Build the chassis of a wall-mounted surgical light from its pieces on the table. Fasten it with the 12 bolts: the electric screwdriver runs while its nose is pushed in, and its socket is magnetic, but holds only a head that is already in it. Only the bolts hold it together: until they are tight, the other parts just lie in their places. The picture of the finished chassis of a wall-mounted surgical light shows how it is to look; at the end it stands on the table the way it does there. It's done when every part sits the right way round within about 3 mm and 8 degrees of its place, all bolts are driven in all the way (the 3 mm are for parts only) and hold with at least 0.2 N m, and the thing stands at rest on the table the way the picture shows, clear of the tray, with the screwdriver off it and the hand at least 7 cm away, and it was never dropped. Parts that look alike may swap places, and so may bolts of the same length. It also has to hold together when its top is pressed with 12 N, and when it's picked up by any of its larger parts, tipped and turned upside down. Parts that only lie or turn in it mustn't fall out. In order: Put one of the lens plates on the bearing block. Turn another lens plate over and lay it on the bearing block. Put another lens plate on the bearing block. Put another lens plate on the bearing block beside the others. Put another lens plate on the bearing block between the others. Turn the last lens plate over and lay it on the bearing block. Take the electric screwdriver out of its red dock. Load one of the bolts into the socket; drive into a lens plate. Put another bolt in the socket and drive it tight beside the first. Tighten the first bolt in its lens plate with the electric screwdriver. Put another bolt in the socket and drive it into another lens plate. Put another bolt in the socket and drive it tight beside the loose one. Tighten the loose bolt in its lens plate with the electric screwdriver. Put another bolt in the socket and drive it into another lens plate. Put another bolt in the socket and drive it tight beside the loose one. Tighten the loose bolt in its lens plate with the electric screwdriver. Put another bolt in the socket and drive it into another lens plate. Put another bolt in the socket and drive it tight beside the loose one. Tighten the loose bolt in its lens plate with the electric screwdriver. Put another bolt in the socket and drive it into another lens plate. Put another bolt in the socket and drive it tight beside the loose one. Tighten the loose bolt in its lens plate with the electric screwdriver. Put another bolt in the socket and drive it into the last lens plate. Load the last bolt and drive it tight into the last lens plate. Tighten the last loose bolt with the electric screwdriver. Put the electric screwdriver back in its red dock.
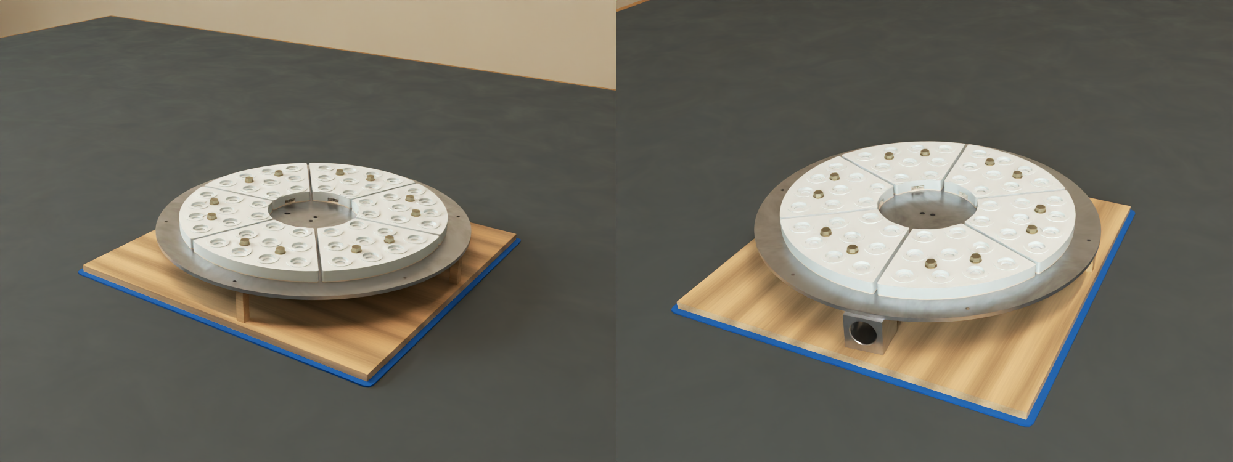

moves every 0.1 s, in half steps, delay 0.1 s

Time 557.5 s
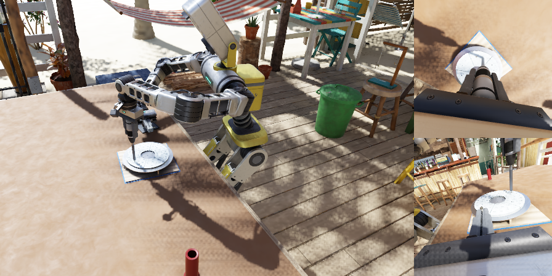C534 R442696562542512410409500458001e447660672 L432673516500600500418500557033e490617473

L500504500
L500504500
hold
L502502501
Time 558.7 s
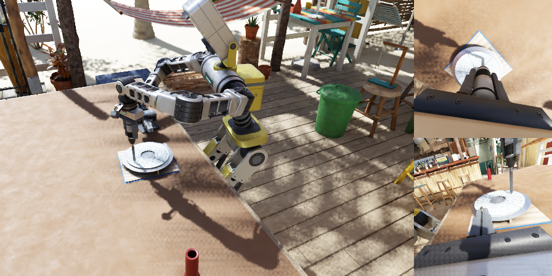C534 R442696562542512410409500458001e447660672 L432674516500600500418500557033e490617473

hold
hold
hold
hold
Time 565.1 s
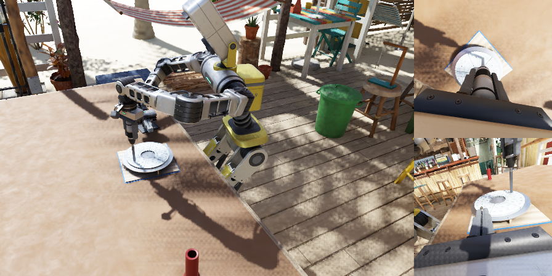C534 R442696562542512410409500458001e447660672 L432674516500600500418500557033e490617473

hold
hold
hold
hold
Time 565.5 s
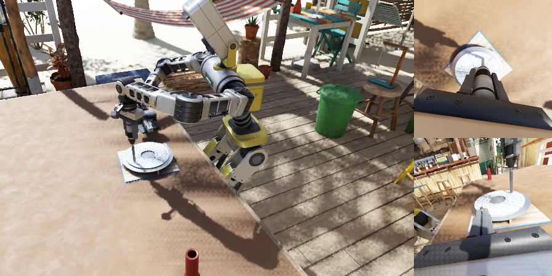C534 R442696562542512410409500458001e447660672 L432674516500600500418500557033e490617473

hold
hold
hold
hold
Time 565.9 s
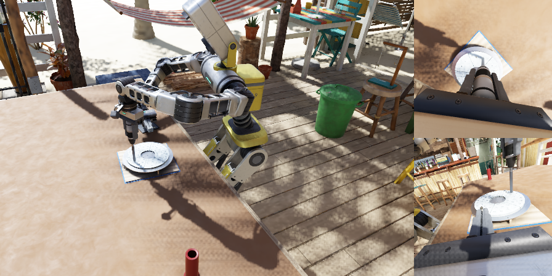C534 R442696562542512410409500458001e447660672 L432674516500600500418500557033e490617473

hold
hold
hold
hold
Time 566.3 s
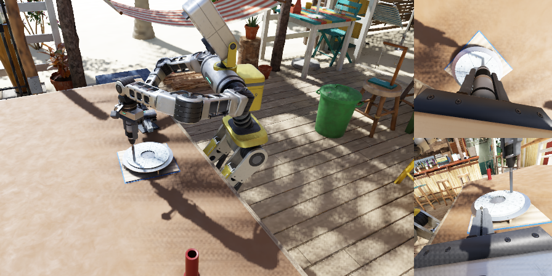C534 R442696562542512410409500458001e447660672 L432674516500600500418500557033e490617473

hold
hold
hold
hold
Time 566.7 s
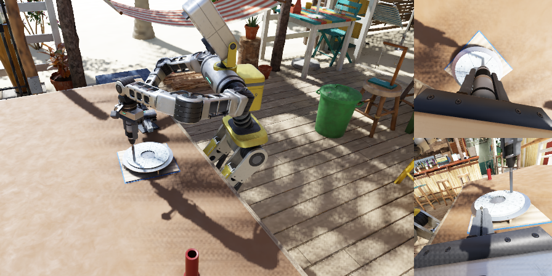C534 R442696562542512410409500458001e447660672 L432674516500600500418500557033e490617473

hold
hold
hold
hold
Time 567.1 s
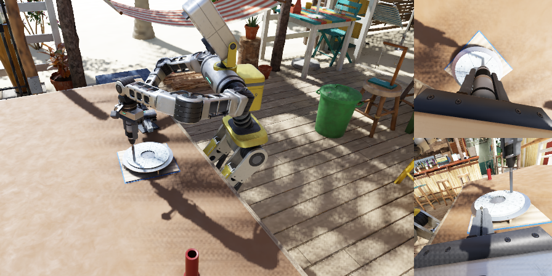C534 R442696562542512410409500458001e447660672 L432674516500600500418500557033e490617473

hold
hold
hold
hold
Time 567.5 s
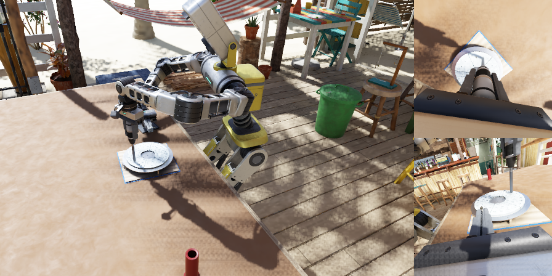C534 R442696562542512410409500458001e447660672 L432674516500600500418500557033e490617473

hold
hold
hold
hold
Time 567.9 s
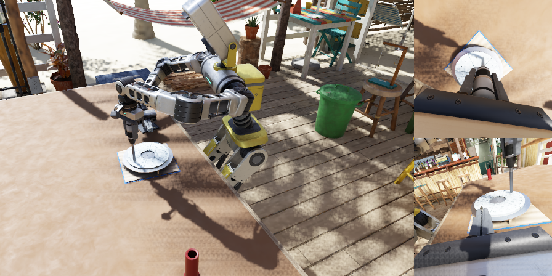C534 R442696562542512410409500458001e447660672 L432674516500600500418500557033e490617473

hold
hold
hold
hold
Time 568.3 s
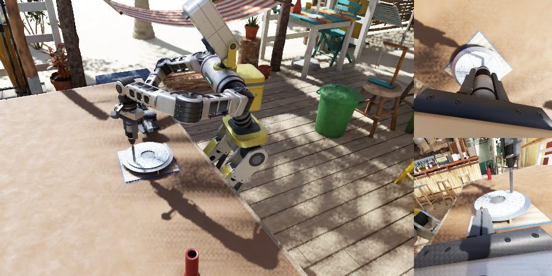C534 R442696562542512410409500458001e447660672 L432674516500600500418500557033e490617473

hold
hold
L500500500501506498500
L500500500501514498500
